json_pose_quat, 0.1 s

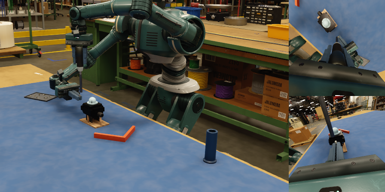R 463 -51 848, -5 99 -13, 100 5 0, 2. L 457 -37 1021, 0 1 -100, 64 -77 -1, 34. Base. Camera 1268 1432 1377, -60 -74 -30, -78 62 2
{"right": {"position": [0.463, -0.051, 0.848], "rotation": [0.480, -0.518, -0.544, -0.453], "gripper": 0.002}, "left": {"position": [0.457, -0.037, 1.021], "rotation": [0.005, -0.939, -0.343, 0.001], "gripper": 0.034}, "base": [0.000, 0.000, 0.000]}

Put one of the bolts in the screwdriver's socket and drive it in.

{"right": {"position": [0.463, -0.051, 0.849], "rotation": [0.480, -0.517, -0.544, -0.454], "gripper": 0.000}, "left": {"position": [0.457, -0.038, 1.013], "rotation": [0.004, -0.940, -0.342, 0.000], "gripper": 0.000}}
